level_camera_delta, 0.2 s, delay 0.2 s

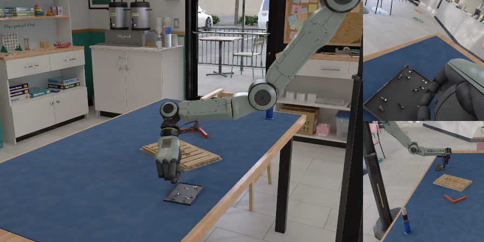R -24 612 1317, 14 99 -9, -25 -5 -97, 0, tips 22 46 128, 25 66 130, 8 53 85, -13 49 75. Base. Camera 637, 0 28 96, 100 1 0

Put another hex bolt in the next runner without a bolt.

R482486575510513528500t500502499i500498499m500500500r500500501 B500500500
